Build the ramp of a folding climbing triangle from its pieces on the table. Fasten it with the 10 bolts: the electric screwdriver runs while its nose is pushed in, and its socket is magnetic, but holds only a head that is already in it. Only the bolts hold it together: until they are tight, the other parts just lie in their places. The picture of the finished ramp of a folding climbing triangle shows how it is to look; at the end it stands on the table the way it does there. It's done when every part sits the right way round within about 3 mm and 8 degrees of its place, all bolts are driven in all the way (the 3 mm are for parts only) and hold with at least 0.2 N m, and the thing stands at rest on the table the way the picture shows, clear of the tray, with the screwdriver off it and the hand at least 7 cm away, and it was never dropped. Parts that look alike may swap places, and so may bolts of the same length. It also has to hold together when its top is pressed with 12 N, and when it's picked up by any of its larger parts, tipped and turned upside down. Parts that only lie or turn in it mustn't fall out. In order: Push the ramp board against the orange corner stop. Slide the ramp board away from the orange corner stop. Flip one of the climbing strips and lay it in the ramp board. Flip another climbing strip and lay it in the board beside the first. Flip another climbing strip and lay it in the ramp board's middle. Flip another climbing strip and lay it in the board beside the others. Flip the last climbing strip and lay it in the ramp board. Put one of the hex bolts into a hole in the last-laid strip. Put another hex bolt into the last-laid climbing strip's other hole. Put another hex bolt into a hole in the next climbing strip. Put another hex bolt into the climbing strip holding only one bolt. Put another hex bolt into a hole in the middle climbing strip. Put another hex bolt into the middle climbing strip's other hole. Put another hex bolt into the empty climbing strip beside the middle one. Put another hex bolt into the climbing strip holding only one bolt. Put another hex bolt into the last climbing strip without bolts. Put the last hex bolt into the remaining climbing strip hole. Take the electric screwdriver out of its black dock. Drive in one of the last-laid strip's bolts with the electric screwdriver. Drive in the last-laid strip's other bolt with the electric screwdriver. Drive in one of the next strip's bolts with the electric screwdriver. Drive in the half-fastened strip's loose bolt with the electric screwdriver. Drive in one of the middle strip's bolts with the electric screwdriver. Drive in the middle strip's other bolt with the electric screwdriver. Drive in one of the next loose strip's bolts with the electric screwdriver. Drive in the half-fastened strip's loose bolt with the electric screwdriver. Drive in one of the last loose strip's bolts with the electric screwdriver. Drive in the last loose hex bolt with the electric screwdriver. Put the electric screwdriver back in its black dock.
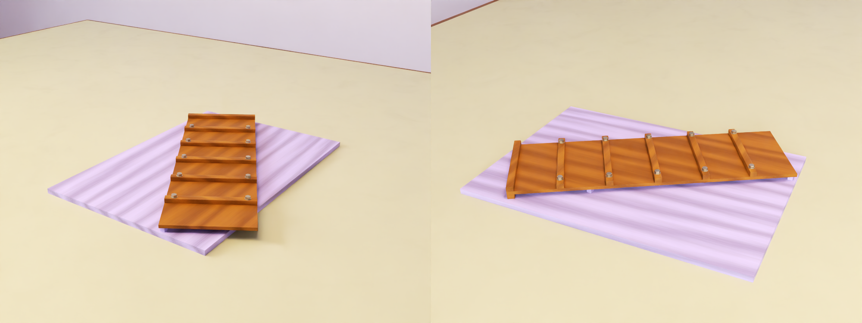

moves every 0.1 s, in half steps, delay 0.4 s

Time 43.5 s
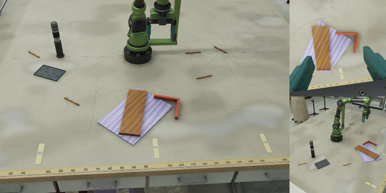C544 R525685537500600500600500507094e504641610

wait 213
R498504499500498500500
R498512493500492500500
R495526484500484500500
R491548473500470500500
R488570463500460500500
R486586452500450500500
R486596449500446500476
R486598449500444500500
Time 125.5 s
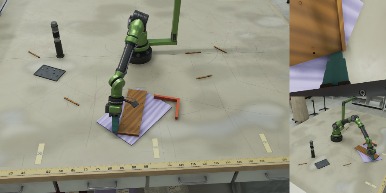C544 R476769472495591458495458409000e502675558

R553500483497490490500
R556500480497490490500
R553502483499490492500
R552500484497490490500
R556500482498488489500
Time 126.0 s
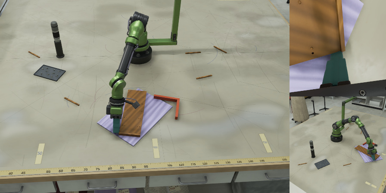C544 R477769471496591458499458409000e502677557

R558500484498488489500
R553502487499490492500
R557500485497490490500
R559500485498490489500
R553502490500490490500
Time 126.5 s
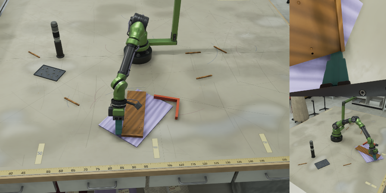C544 R480769468499591458503458409000e502678556

R557500488500488490500
R561500486498488489500
R560502488498490489500
R557502488500490490500
R560500488500488490500
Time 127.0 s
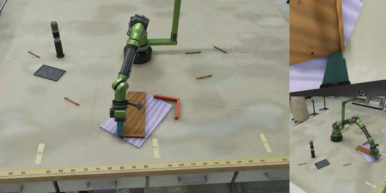C544 R482769466499591458507458409000e502679556

R557504491500488490500
R557502491500490487500
R560502491500490487500
R557502491500488490500
R558502494
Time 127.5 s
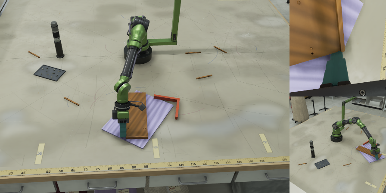C544 R485769464501591458511458410000e503681555

R562500492501490488500
R564500489500488487500
R556504495
R560502493501490488500
R562502492501488488500
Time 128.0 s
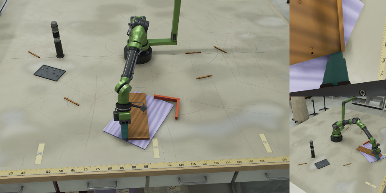C544 R487769463503591458515458410000e503682554

R558504494
R559502495500490490500
R562500495500488490500
R562502495501488488500
R557504498503490487500
